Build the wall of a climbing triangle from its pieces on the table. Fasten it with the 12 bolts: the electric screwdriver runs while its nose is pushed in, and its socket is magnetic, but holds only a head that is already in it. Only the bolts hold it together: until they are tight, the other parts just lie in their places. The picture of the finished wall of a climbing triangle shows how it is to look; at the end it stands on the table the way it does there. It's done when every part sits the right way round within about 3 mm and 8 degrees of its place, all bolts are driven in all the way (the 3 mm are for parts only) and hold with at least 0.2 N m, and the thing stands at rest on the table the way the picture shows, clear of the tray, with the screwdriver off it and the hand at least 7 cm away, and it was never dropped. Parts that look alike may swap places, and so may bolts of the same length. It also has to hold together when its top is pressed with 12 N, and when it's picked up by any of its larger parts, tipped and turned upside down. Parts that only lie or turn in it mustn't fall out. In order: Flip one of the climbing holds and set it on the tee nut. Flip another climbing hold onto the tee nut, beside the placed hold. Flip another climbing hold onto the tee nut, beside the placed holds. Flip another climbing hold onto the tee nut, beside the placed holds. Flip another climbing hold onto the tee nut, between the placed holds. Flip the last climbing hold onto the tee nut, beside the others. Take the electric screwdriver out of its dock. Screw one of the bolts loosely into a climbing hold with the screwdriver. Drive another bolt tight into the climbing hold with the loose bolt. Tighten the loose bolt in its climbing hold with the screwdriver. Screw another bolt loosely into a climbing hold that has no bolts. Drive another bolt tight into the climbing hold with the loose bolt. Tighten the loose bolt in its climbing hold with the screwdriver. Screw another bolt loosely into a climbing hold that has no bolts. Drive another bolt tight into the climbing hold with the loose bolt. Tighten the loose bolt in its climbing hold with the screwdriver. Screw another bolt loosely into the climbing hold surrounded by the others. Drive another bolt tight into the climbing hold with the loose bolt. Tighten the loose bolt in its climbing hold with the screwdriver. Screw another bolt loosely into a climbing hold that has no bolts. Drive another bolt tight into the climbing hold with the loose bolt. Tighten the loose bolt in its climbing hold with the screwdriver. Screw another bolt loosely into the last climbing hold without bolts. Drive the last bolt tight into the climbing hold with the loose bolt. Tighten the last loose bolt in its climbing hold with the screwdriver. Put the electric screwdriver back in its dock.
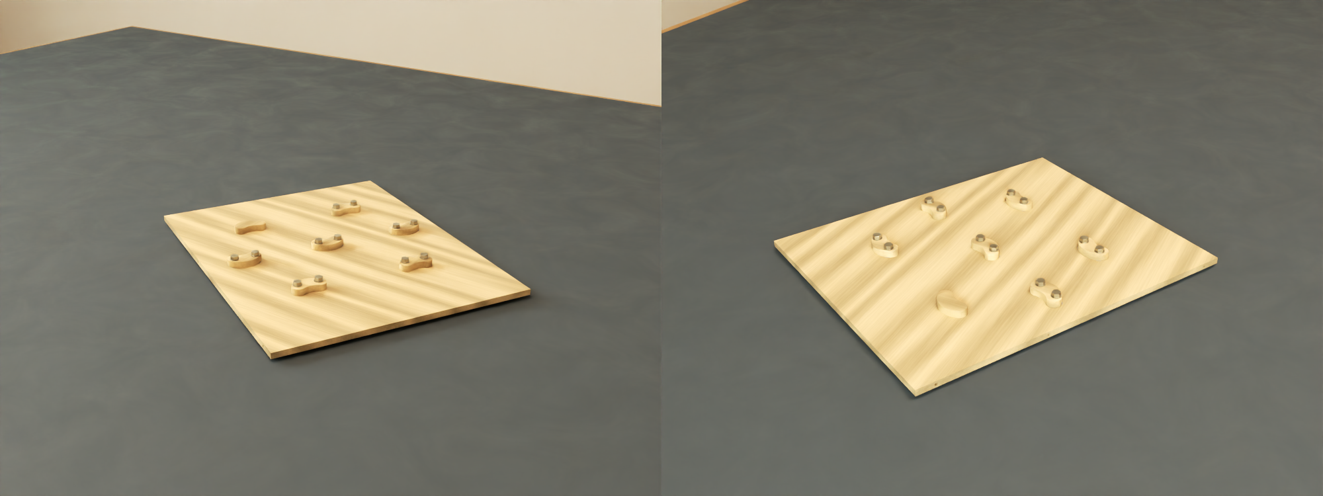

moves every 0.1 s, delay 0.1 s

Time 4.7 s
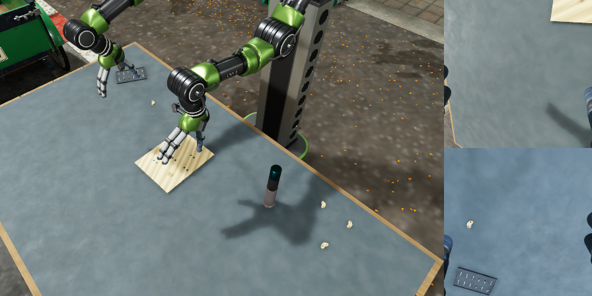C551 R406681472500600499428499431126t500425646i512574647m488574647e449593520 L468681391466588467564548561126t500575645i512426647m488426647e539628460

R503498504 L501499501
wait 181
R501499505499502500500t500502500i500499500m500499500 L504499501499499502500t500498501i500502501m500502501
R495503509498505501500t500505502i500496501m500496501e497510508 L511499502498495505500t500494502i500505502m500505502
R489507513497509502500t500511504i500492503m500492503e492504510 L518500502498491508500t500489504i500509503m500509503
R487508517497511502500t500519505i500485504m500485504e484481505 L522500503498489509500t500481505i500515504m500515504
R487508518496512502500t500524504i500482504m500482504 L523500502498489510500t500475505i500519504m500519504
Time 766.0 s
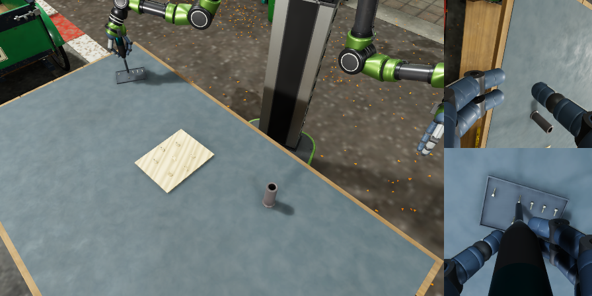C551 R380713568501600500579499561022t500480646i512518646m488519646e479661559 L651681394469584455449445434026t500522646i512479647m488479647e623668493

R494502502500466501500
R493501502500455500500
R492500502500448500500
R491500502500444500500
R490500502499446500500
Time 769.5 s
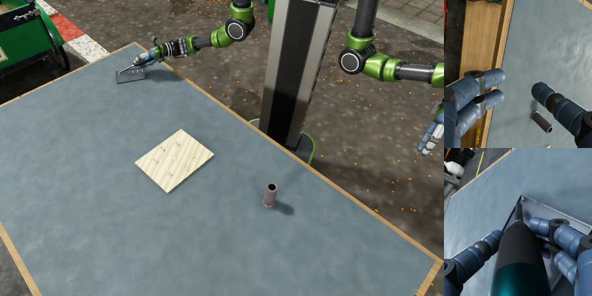C551 R397728569411545499533568566022t500480646i512518646m488519646e518669550 L651681394468584455449445434026t500522646i512479647m488479647e623668493

hold
hold
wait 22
R500500502
R499502504
R497503506
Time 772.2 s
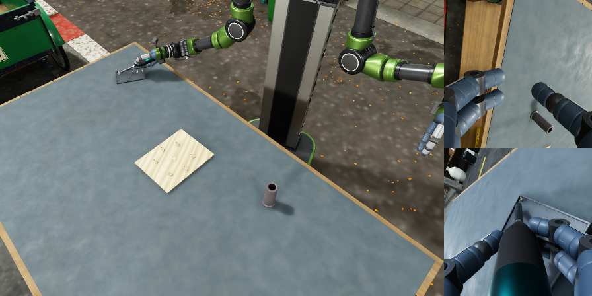C551 R398729569410543500533569565022t500480646i512518646m488519646e518669550 L651681394468584455449445434026t500522646i512479647m488479647e623668493

R496504507
R495504506
R495504504
R495503502
R495502500499500499500
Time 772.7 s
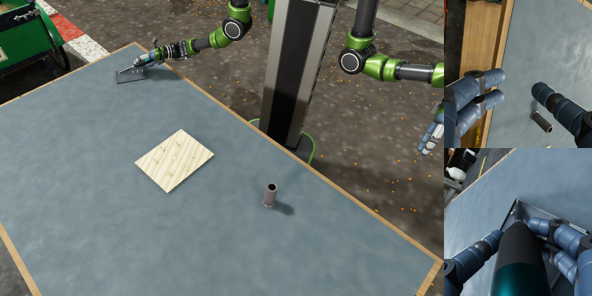C551 R396731571410543500533569565022t500480646i512518646m488519646e515669551 L651681394468584455449445434026t500522646i512479647m488479647e623668493

R496501500i500483493
R496501500
R497501501
R498501502
R499501502505498499500
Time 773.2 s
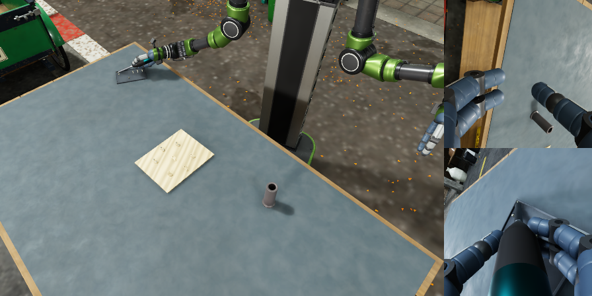C551 R394731571410543499532569564022t500480646i512518646m488519646e513669552 L651682394468584455449445434026t500522646i512479647m488479647e623668493

R499500502514494499500
R499500502525489499500
R499500501536484499500
R499500501543481499500
R499499501546479500500
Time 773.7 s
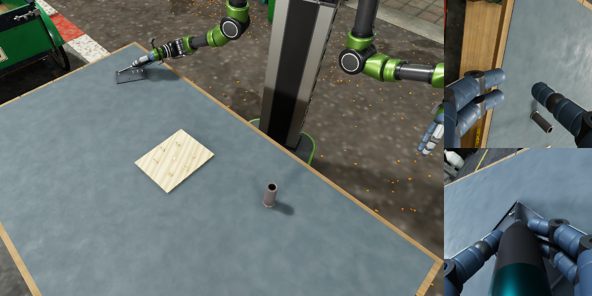C551 R394731571410543500524549584021t500480646i512518646m488519646e512669553 L651682394468584455449445434026t500522646i512479647m488479647e623668493

R499499501548478500500
R500500501548477500500
R500500500549477499500
R501500500548477499500
R501500500548478499500
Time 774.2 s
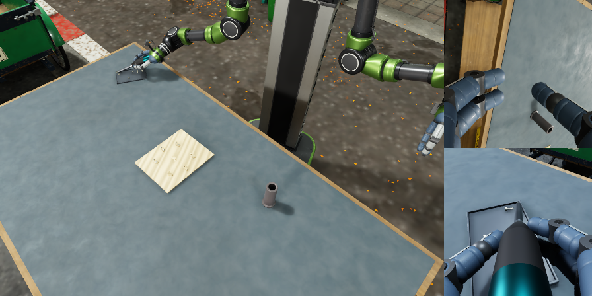C551 R394731570409542501495488599021t500480646i512518646m488519646e513669552 L651681394468584455449445434026t500522646i512479647m488479647e623668493

R501501501548478500500
R501500501544480500500
R502500501537483500500
R502499501
R503499501506497499500
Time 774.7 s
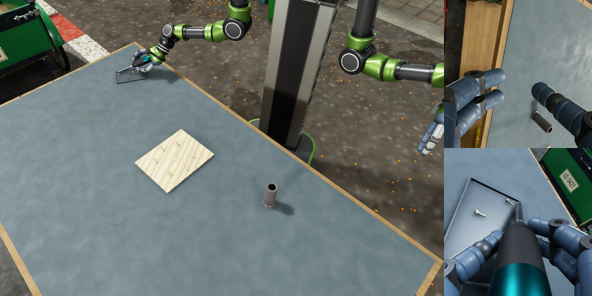C551 R394731570409541501472436572021t500480646i512518646m488519646e515669551 L651681394468584455449445434026t500522646i512479647m488479647e623668493

R503499500489505498500
R502499500473512498500
R501499501464517498500
R499499501461518499500
R498499502462518499500
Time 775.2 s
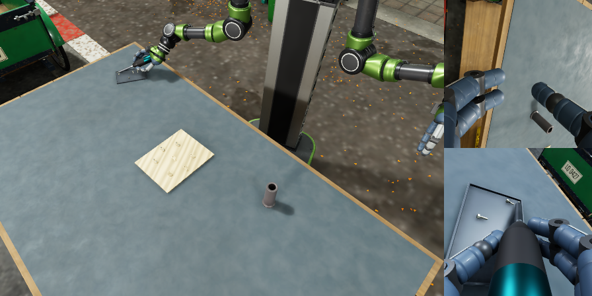C551 R395731570409543501479454586021t500480646i512518646m488519646e515669551 L651681394468584455449445434026t500522646i512479647m488479647e623668493

R498499502464517499500
R498499502463517499500
R499499501459519499500
R499499502456520499500
R500499502453522498500
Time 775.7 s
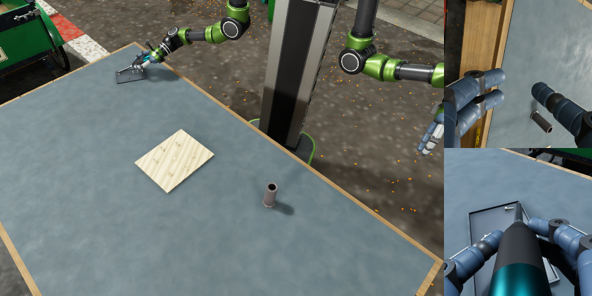C551 R394731570410543501503503600021t500480646i512518646m488519646e513669552 L651681394468584455449445434026t500522646i512479647m488479647e623668493

R500499502452522498500
R501500502452522498500
R502500502457520499500
R503498501467516499500
R503496501479510499500
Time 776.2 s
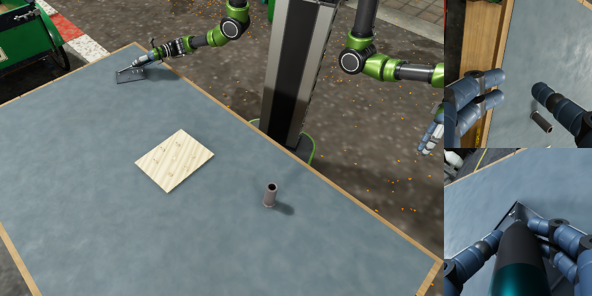C551 R394730571410544499528559575021t500480646i512518646m488519646e512669553 L651681394468584455449445434026t500522646i512479647m488479647e623668493

R504495501489506499500
R504493501496502499500
R503490501499500499500
R501485501502497497500
R499480502505492493500
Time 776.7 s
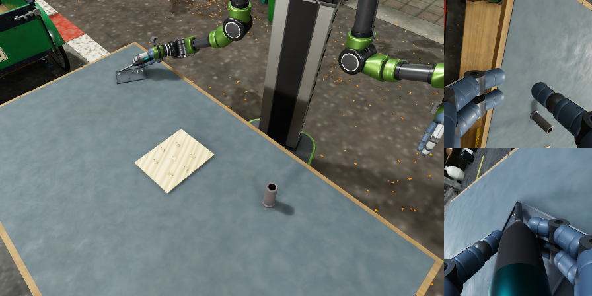C551 R395728571411545499533568565021t500480646i512518646m488519646e515669551 L651681394468584455449445434026t500522646i512479647m488479647e623668493

R496475502509486488500
R492471502513480482500
R487469500516475477500
R483468498519471472500
R479468496522469469500
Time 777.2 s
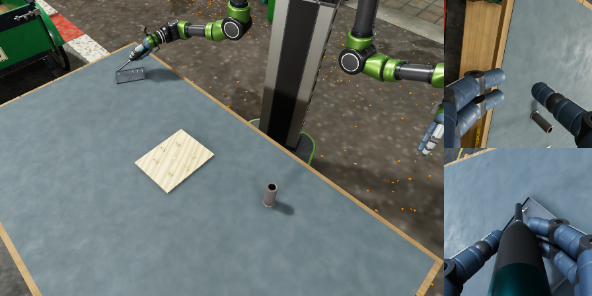C551 R392719570422562487528552580021t500480646i512518646m488519646e514669552 L651682394468584455449445434026t500522646i512479647m488479647e623668493

R475468492523467467500
R472470487524466466500
R470472481524465466500
R469475476524465467500
R470478472522467468500
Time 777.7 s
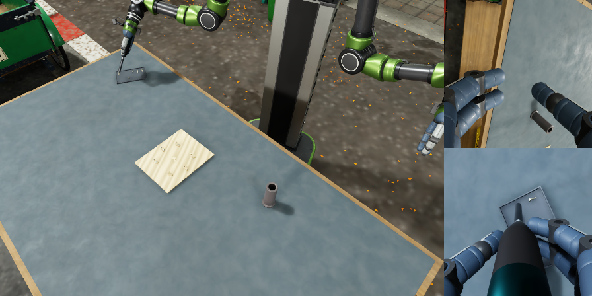C551 R383709565463592484502518598021t500480646i512517646m488519646e488664562 L651681394468584455449445434026t500522646i512479647m488479647e623668493

R473482471520470472500
R479485474516476477500
R486489481511482484500
R494492489
R498494495503495496500
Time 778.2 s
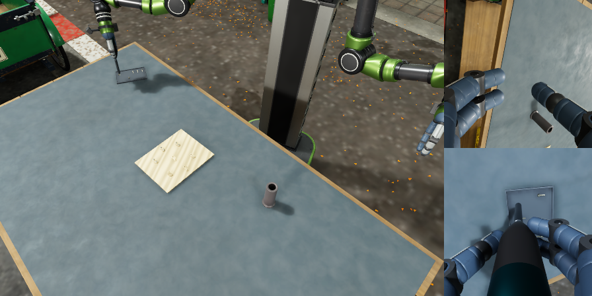C551 R374705556498600500471500596021t500480646i512517646m488519646e457647561 L651681394469584455449445434026t500522646i512479647m488479647e623668493

hold
hold
hold
R501498500
hold
hold
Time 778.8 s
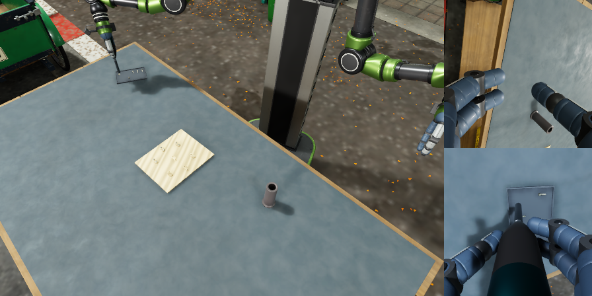C551 R374704555501600502468499595021t500480646i512517646m488519646e453644560 L651681394469584455449445434026t500522646i512479647m488479647e623668493

hold
hold
hold
hold
hold
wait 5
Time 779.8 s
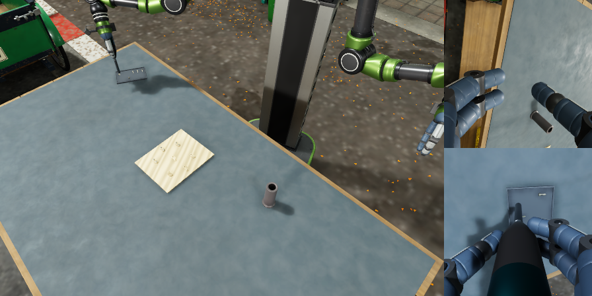C551 R374704555500600501468499595021t500480646i512517646m488519646e453645560 L651681394469584455449445434026t500522646i512479647m488479647e623668493

hold
hold
hold
hold
hold
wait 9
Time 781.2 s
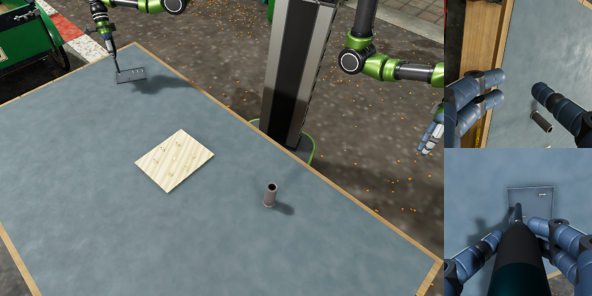C551 R374704555500600501468499595021t500480646i512517646m488519646e453645560 L651681394469584455449445434026t500522646i512479647m488479647e623668493

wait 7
R502498500
R506498494
R511498486500501500500
R519498472
R527498461500502500500
R534498451500503500500
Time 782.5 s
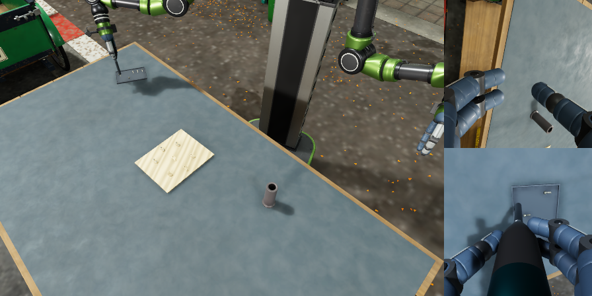C551 R376705552501600502469499595021t500480646i512517646m488519646e456647558 L651681394469584455449445434026t500522646i512479647m488479647e623668493

R538498447500504500500
R540498444499504500500
R541498443499504500500
R541499442
R541499441500503500500
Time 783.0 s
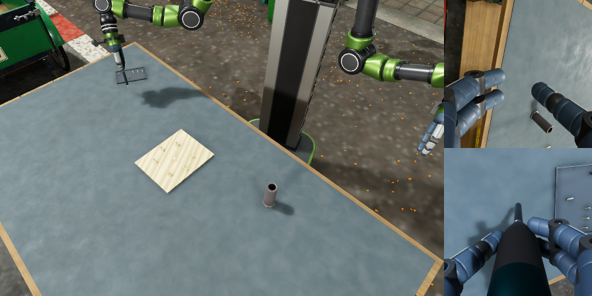C551 R389704531500600502473499596021t500480646i512517646m488519646e470657550 L651681394469584455449445434026t500522646i512479647m488479647e623668493

R542499441500504500500i500484494
R543499441499504500500
R543498441499504500500
R542498441499504500500
R541498441
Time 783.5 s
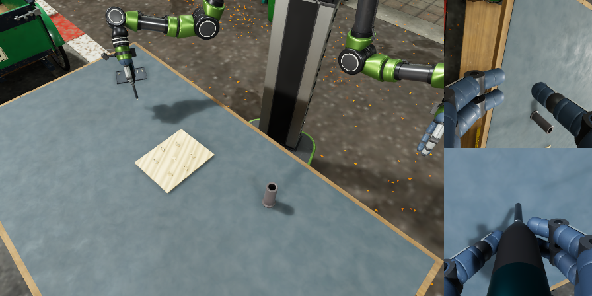C551 R405705508500600502478498598021t500480646i512517646m488519646e484663543 L651681394469584455449445434026t500522646i512479647m488479647e623668493

R541500441499503500500
R541500441499504500500
R542500441499504500500
R541499442499504500500
R541499442499504500500t500522490
